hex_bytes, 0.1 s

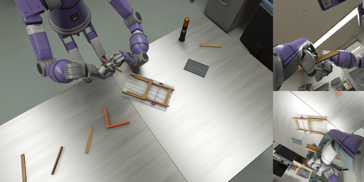R -134 813 556, 83 1 55, 0 100 -1, 6, tips 18 32 107, 19 61 108, 6 45 63, -10 43 56. L -164 814 568, -78 0 -62, 2 100 -2, 19, tips 17 -23 106, 17 -71 107, 6 -44 74, -10 -41 66. Base. Camera 1100, -3 89 45, 100 3 0

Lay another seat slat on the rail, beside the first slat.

800800800800800800FFF8008008008008008008008008008008008007FD801813800800800CE9800800800800800800800800800800800800800800800
